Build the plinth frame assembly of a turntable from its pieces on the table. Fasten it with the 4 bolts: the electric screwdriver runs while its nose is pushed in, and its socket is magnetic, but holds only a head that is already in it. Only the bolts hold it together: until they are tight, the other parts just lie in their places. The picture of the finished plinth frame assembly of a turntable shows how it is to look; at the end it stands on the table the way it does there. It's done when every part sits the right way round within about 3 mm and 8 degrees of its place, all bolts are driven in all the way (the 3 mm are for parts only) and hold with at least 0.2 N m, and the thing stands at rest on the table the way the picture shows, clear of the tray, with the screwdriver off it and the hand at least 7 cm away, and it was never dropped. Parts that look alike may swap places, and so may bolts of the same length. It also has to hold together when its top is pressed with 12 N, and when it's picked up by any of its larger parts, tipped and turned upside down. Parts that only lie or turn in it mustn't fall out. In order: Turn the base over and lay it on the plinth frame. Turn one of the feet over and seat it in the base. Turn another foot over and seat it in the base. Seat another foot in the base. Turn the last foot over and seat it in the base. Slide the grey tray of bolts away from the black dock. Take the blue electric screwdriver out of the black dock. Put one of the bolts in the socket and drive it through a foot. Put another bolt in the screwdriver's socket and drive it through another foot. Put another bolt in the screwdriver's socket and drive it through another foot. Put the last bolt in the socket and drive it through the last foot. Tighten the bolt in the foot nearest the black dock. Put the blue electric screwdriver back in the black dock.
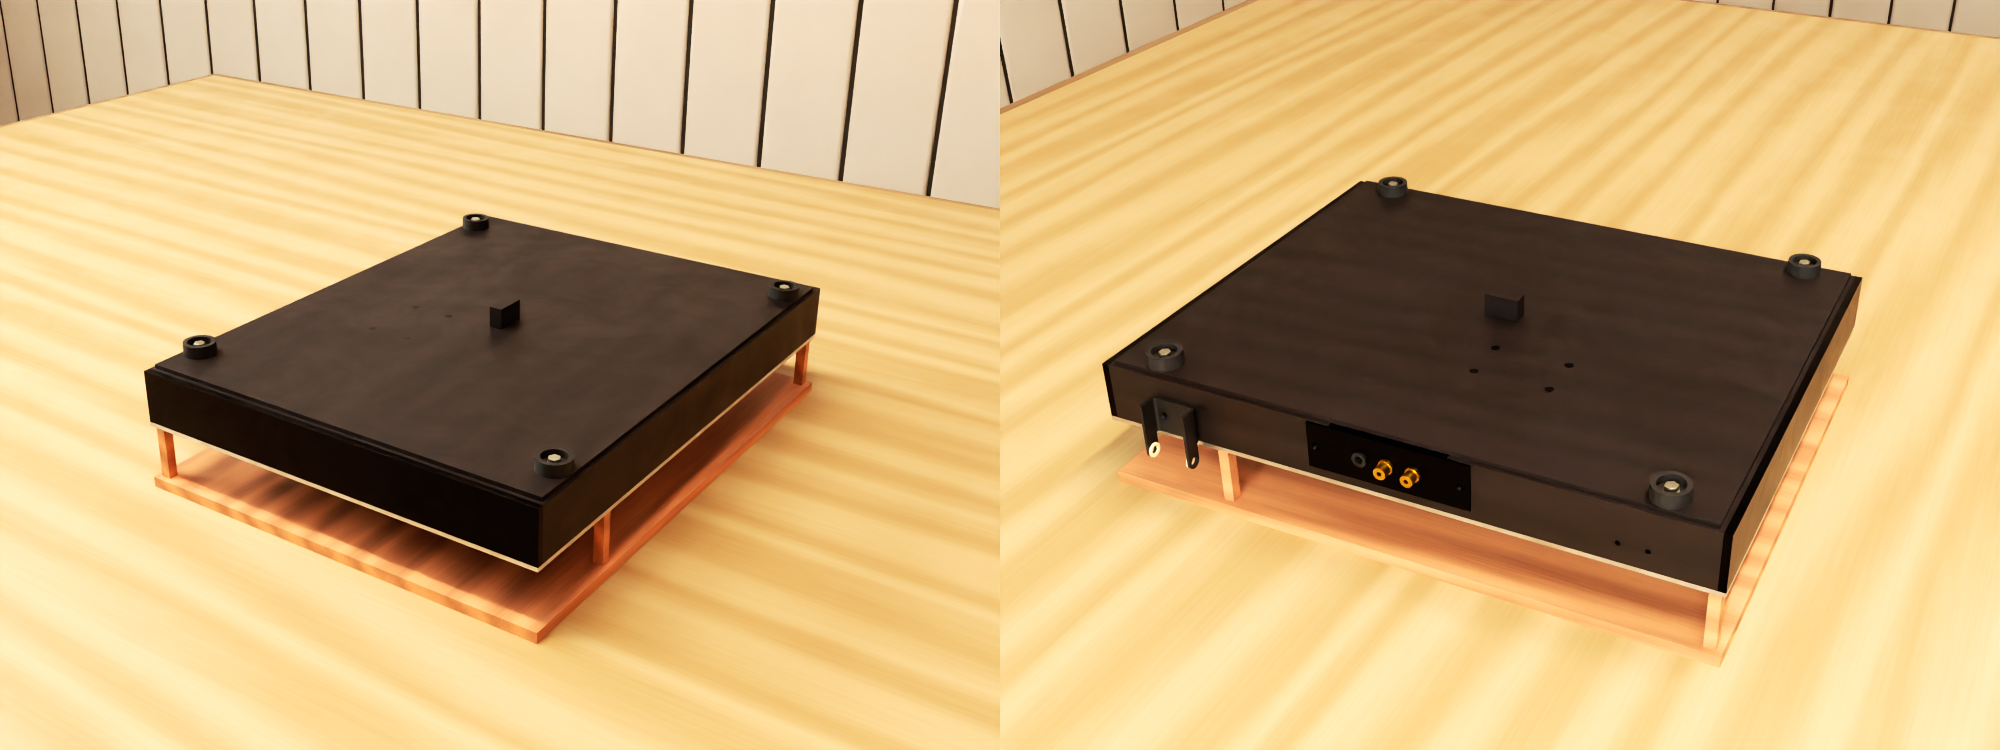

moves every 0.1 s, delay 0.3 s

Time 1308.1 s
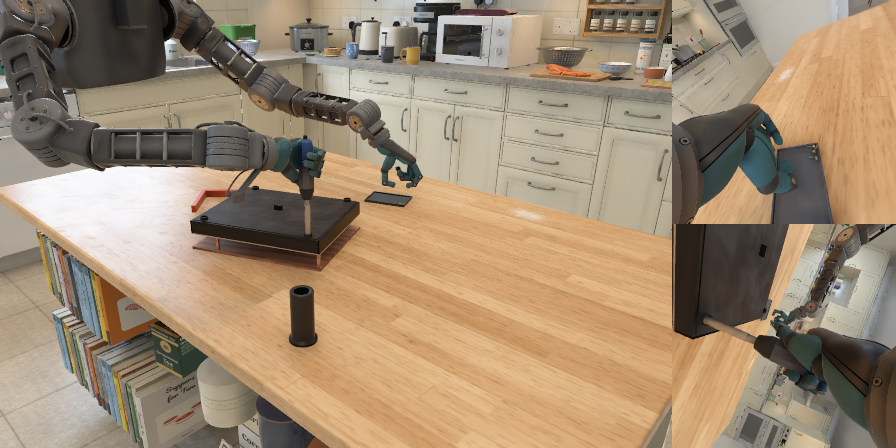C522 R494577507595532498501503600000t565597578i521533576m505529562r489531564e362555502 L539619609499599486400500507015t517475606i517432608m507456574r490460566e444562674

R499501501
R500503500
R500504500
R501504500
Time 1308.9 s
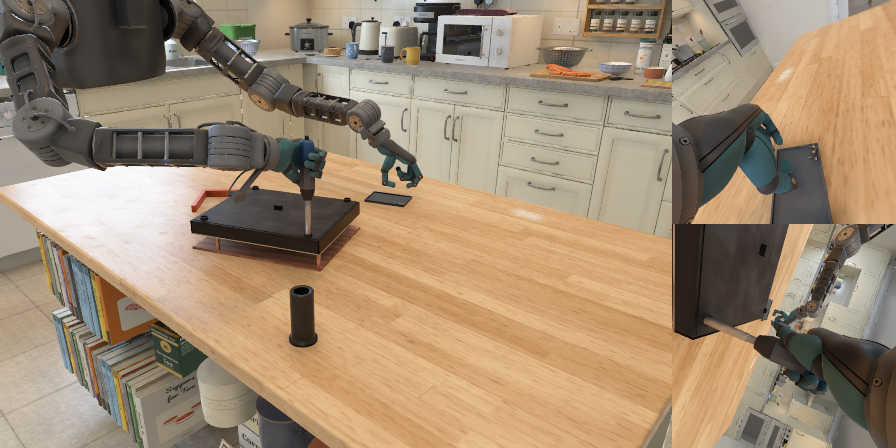C522 R494578507595533498501503600000t565597578i521533576m505529562r489531564e363555503 L539619608499599486400500507015t517475606i517432608m507456574r490460566e444562674

hold
hold
hold
hold
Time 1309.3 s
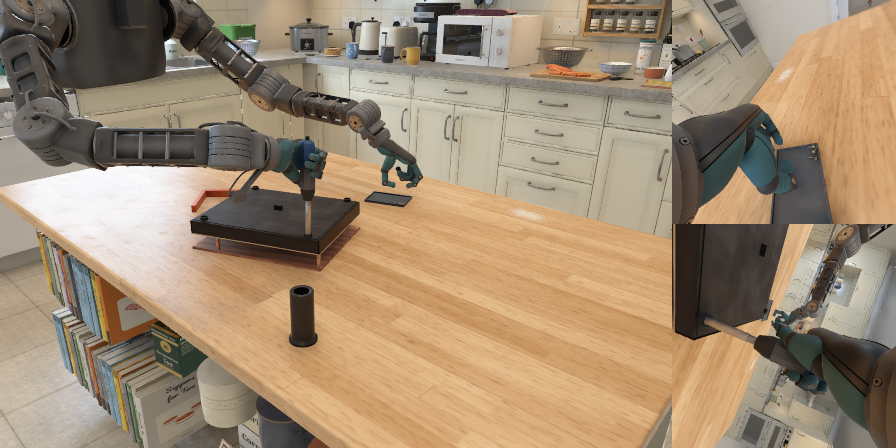C522 R494578507594533498501503600000t565597578i521533576m505529562r489531564e363554503 L539619608499599486400500507015t517475606i517432608m507456574r490460566e444562674

hold
hold
hold
hold
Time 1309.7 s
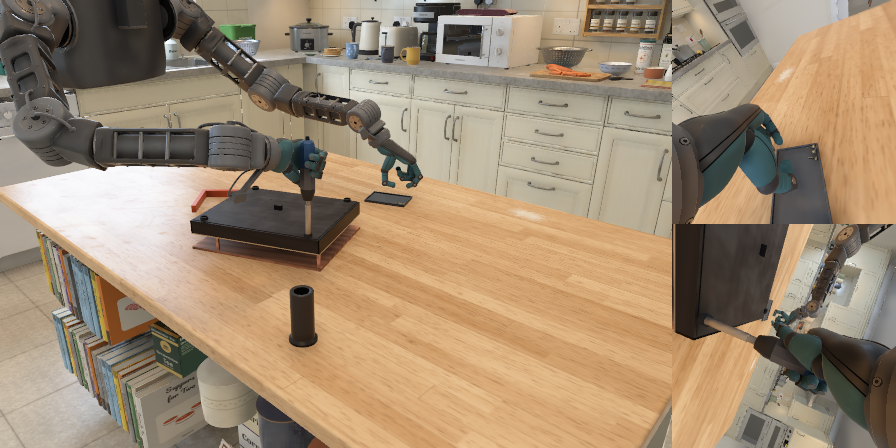C522 R494578507594533498501503600000t565597578i521533576m505529562r489531564e363554503 L539619608499599486400500507015t517475606i517432608m507456574r490460566e444562674

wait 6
R500502500
R500501500
R499500500
R499498500
R499497500
R499494500
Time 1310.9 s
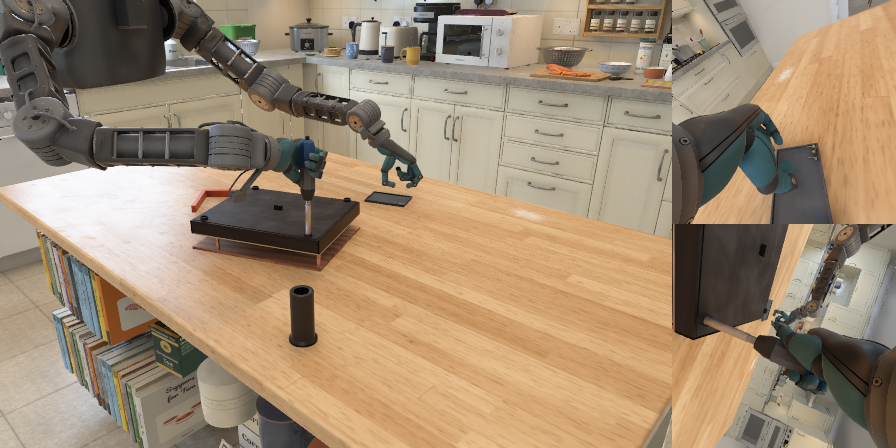C522 R494578507594533498501503600000t565597578i521533576m505529562r489531564e363554503 L539619608499599486400500507015t517475606i517432608m507456574r490460566e444562674

R500491499
R500488499
R500487500
R499486501
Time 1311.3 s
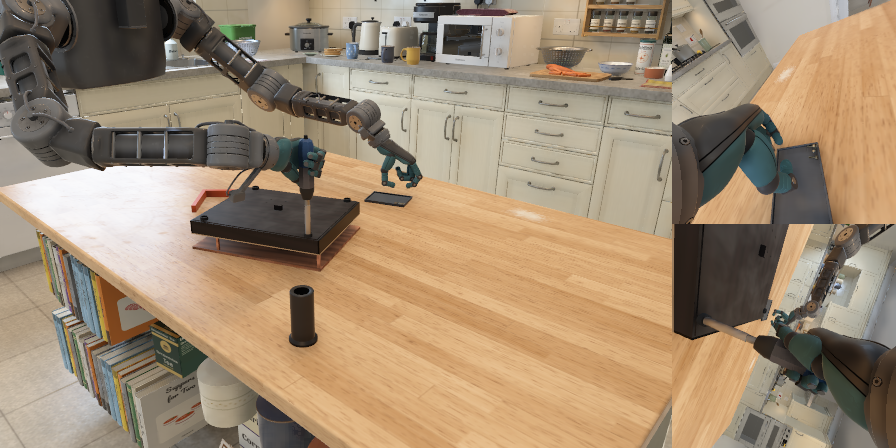C522 R494576508595532498501504600000t565596578i521533576m505529562r489531564e363555502 L539619609499599486400500507015t517475606i517432608m507456574r490460566e444562674

R500486500
R501489499
R501493500
hold
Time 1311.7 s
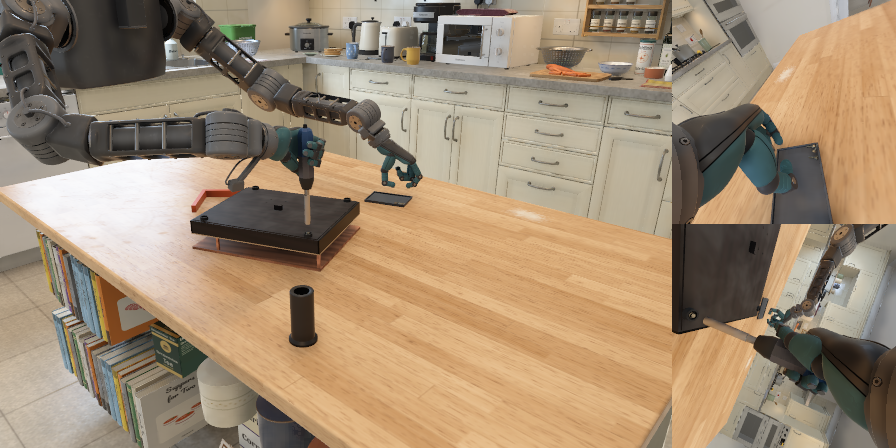C522 R494572508595532498501503600000t565596578i521533576m505529562r489531564e362553501 L539619609499599486400500507015t517475606i517432608m507456574r490460566e444562674

R500499500
hold
hold
hold
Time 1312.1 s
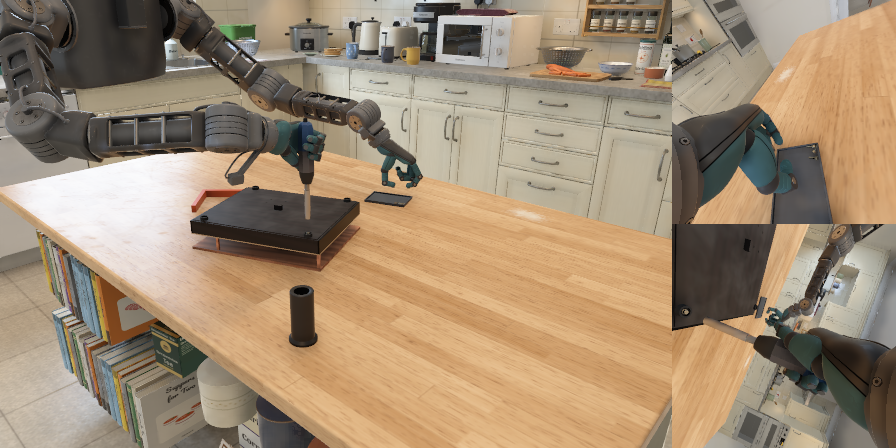C522 R494569508595532498501504600000t565596578i521533576m505529562r489531564e362552500 L539619609499599486400500507015t517475606i517432608m507456574r490460566e444562674

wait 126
L499500499
L498500497501502501500
L495501495503504501500
L491501490505508502500
L486502486507510503500
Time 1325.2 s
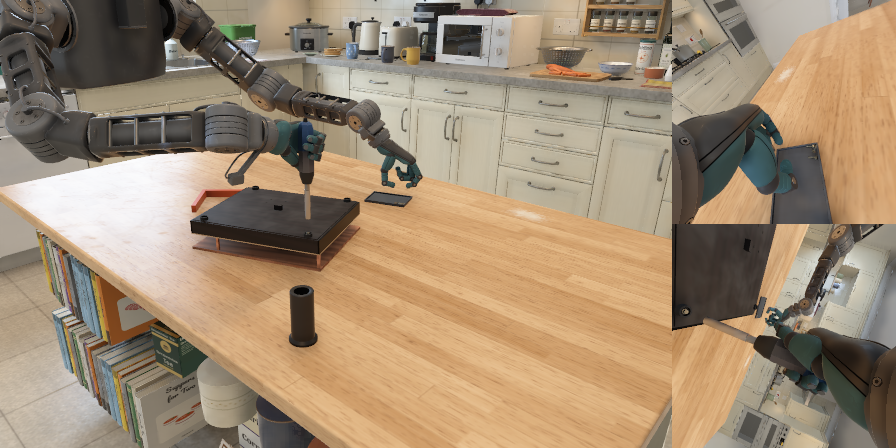C522 R494569507595532498501504600000t565596578i521533576m505529562r489531564e362552500 L538619608499599486400500507015t517475606i517432608m507456574r490460566e444562674

L485502485508511503500
L487503486508510503500
L490502490506508502500
L493501494503505502500
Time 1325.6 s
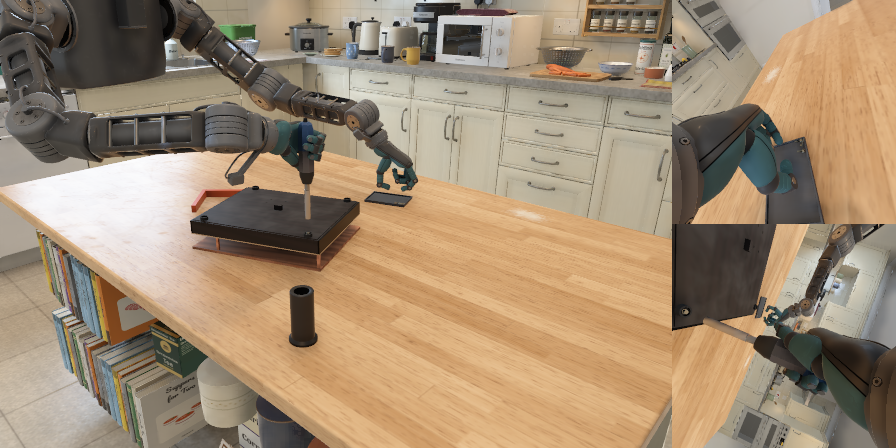C522 R494569508595532498501504600000t565596578i521533576m505529562r489531564e362552500 L534620605495600494402496518015t517475606i517432608m507456574r490460566e444562673

L496501498
hold
L500500500500500500500
hold
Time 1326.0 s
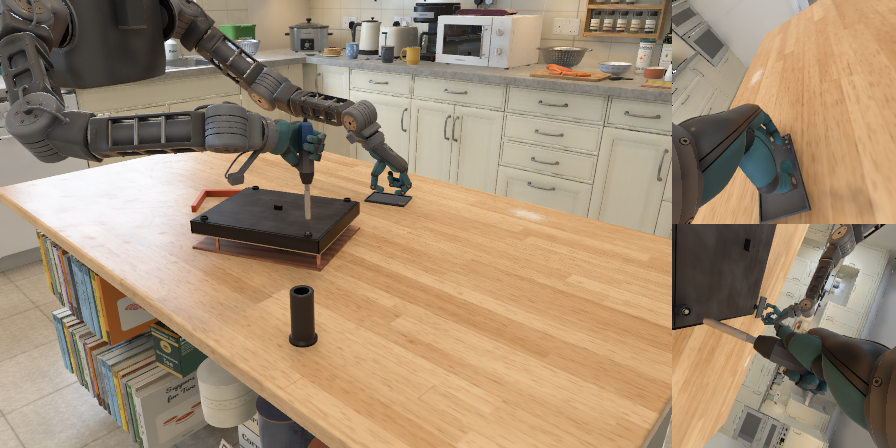C522 R494569507595532498501504600000t565596578i521533576m505529562r489531564e362552500 L530621601492600502404492527015t517475606i517432608m507456574r490460566e445561670

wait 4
L501501500
L501502500
L501503499
L500504498
L500505498
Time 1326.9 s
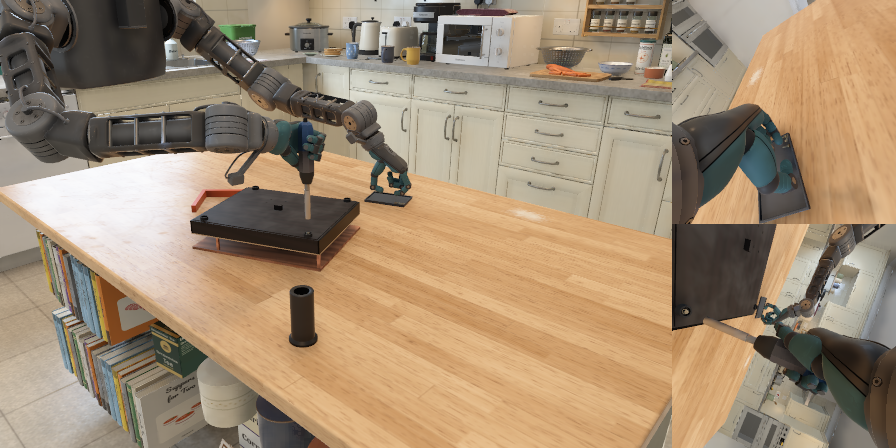C522 R494569507595532498501504600000t565596578i521533576m505529562r489531564e362552500 L530621601491600502404491528015t517475606i517432608m507456574r490460566e445561670

L499505499
L499505500
L499504500
L500504500
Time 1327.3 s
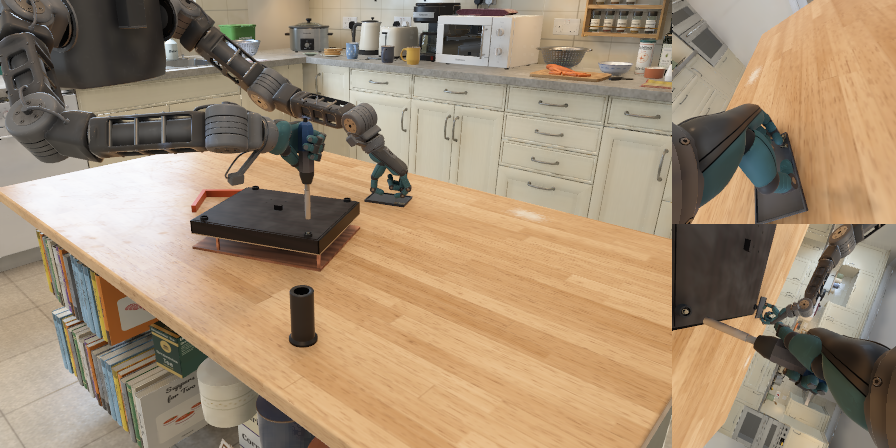C522 R494569507595532498501504600000t565596578i521533576m505529562r489531564e362552500 L530623601491600502404491528015t517475606i517432608m507456574r490460566e445561669

L500503499
L500503499
L500502500
L501503501
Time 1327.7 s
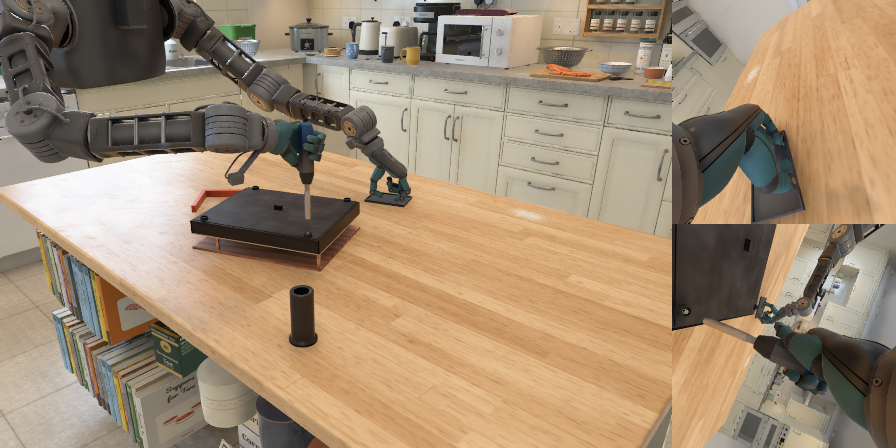C522 R494569507595532498501504600000t565596578i521533576m505529562r489531564e362552500 L530624601491600502404491528015t517475606i517432608m507456574r490460566e444561668

L501503501
L500500500
hold
hold
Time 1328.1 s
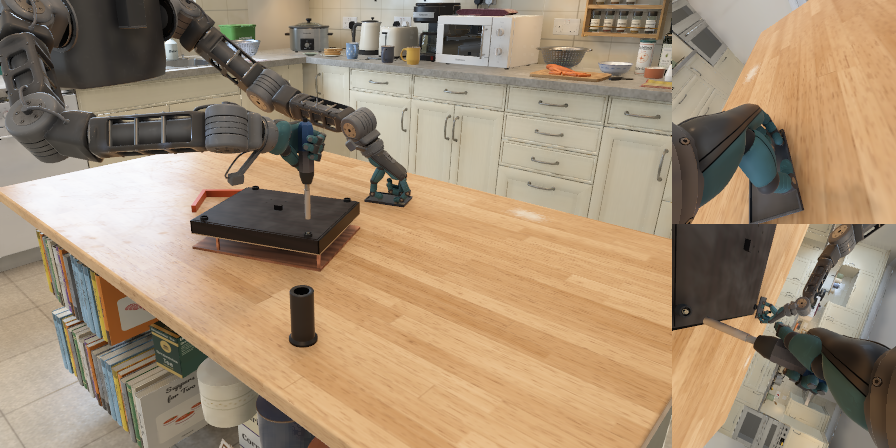C522 R494569507595532498501504600000t565596578i521533576m505529562r489531564e362552500 L530626601492600502404491528015t517475606i517432607m507456574r490460566e444562668

hold
hold
hold
Li499499500
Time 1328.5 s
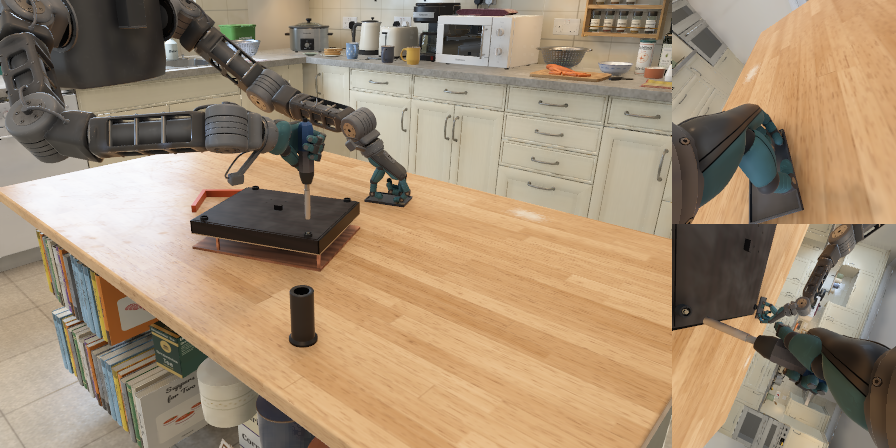C522 R494569507595532498501504600000t565596578i521533576m505529562r489531564e362552500 L530626601492600502404491528015t517475606i517432608m507456574r490460566e444562668

hold
hold
hold
hold
hold
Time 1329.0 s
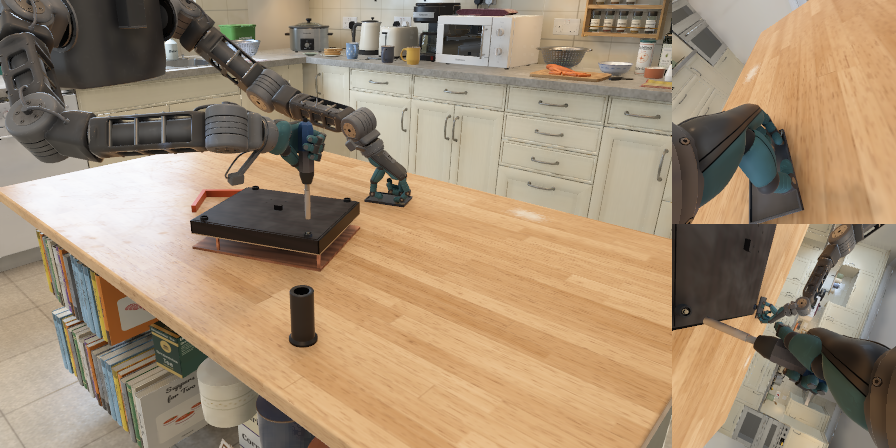C522 R494569507595532498501504600000t565596578i521533576m505529562r489531564e362552500 L530626601491600502404491528016t517475606i517431608m507456574r490460566e444562668

L500501500
L501501501
hold
L501501502
L501501503
L502502504
L502501504
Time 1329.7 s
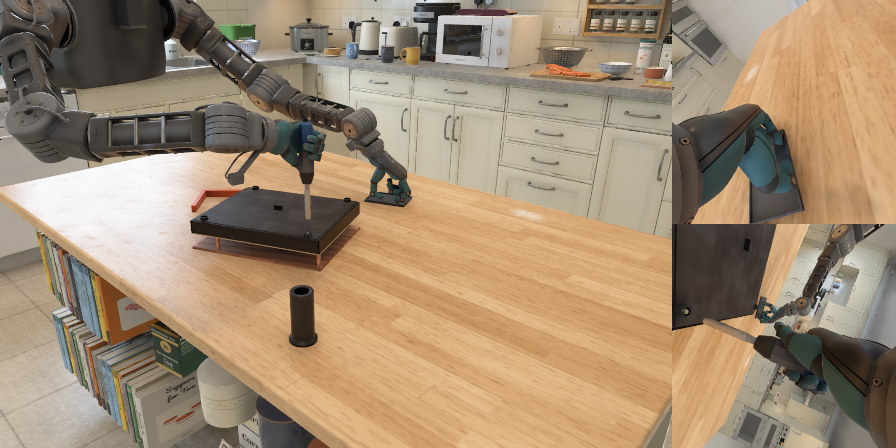C522 R494569507595532498501504600000t565596578i521533576m505529562r489531564e362552500 L530626601492600502404491528015t517475606i517431607m507456574r490460566e444562668

L502501504
L502501504i500499501
L502501504
L502501504i499499502
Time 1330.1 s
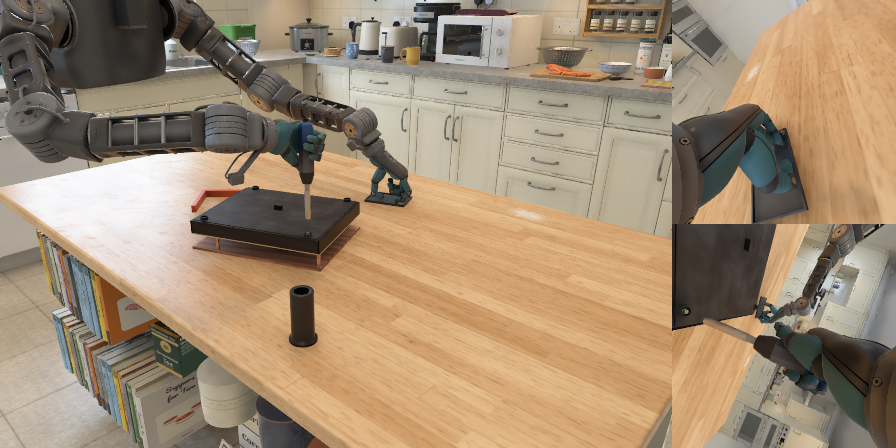C522 R494569507595532498501504600000t565596578i521533576m505529562r489531564e362552500 L531626602492600502404491528015t517475606i517432607m507456574r490460566e444562669

L501501504
L501501504
L501502504i499498501
L502502504i499498501
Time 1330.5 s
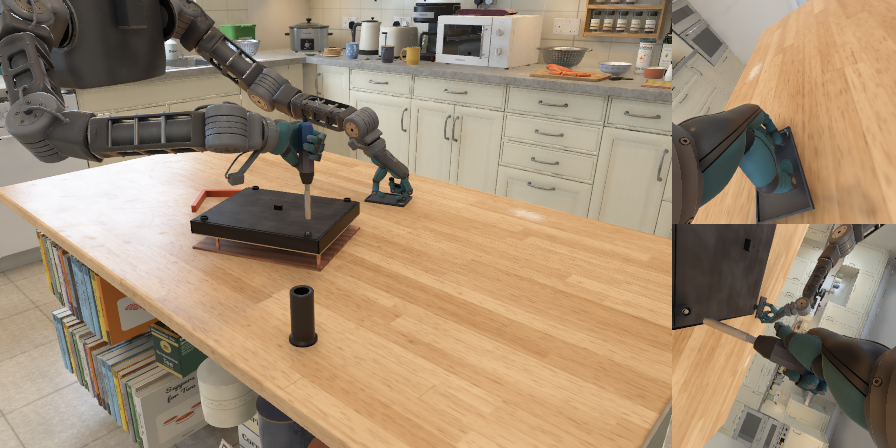C522 R494569507595532498501504600000t565596578i521533576m505529562r489531564e362552500 L532626604492600502404491528015t517475606i517432607m507456574r490460566e444561669

L502501505
hold
L500501502
Li499498501
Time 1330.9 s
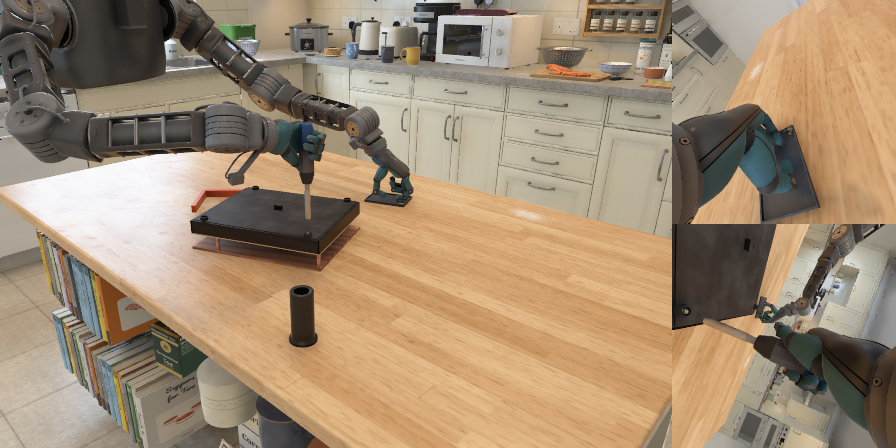C522 R494569507595532498501504600000t565596578i521533576m505529562r489531564e362552500 L532626605492600502404492528015t517475606i517432608m507456574r490460566e445561670

hold
hold
Le489512487
hold
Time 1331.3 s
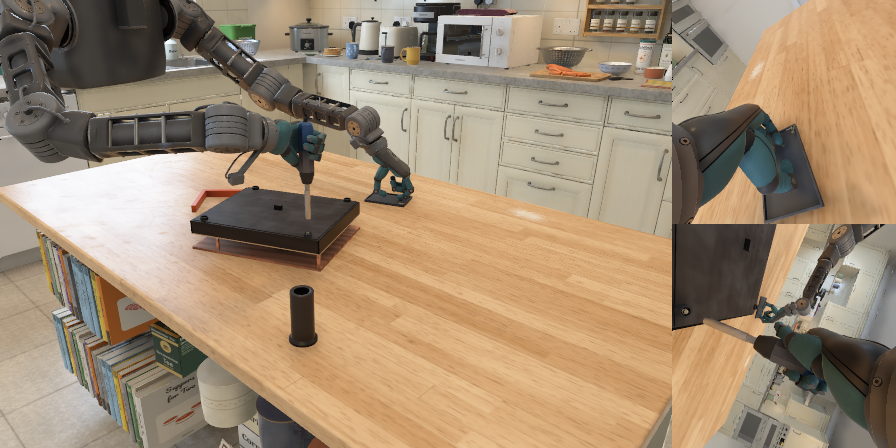C522 R494569507595532498501504600000t565596578i521533576m505529562r489531564e362552500 L533626606492600502404491528015t517475606i517431608m507456574r490460566e445561671

Li499500500
Li500500501
hold
L500500500
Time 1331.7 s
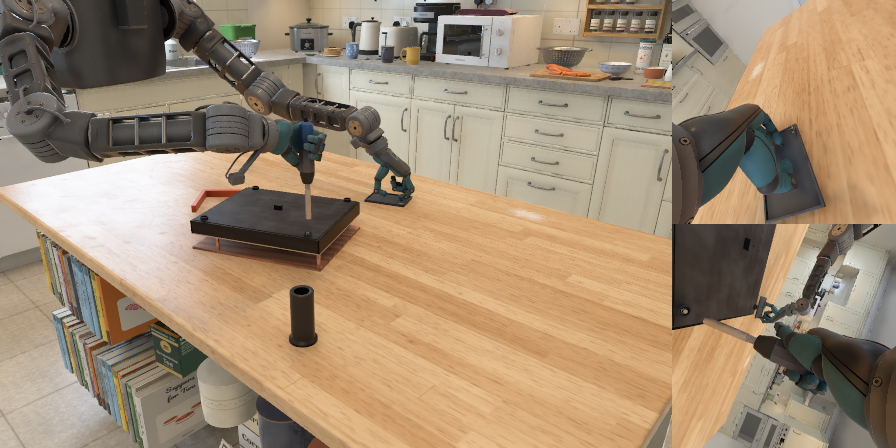C522 R494569508595532498501503600000t565596578i521533576m505529562r489531564e362552500 L533626606491600502404491528016t517475606i517431608m507456574r490460566e442564668

L500498500i500499500
L500496500t500499500i500501500
L502493501499501500500
L505492502498503499500t500497500i500502500
